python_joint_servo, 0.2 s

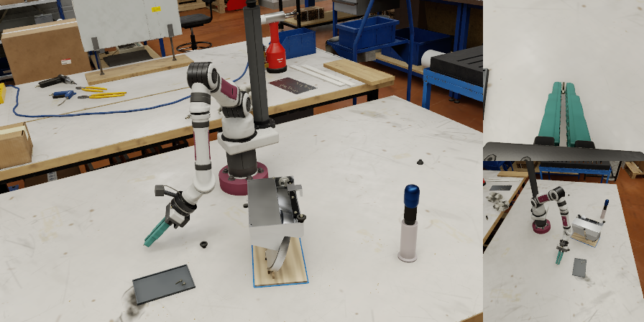R joints 38 49 118 -113 52 -30, 217 -377 32, -21 -71 -67, -96 28 0, 6. Camera 1382 -471 818, -85 29 -45, 37 92 -10
arm.servo_j([0.656, 0.862, 2.062, -1.975, 0.903, -0.531])
arm.gripper.move(0.006)

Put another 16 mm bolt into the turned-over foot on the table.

arm.servo_j([0.678, 0.777, 2.072, -1.793, 0.902, -0.702])
arm.gripper.move(0.000)
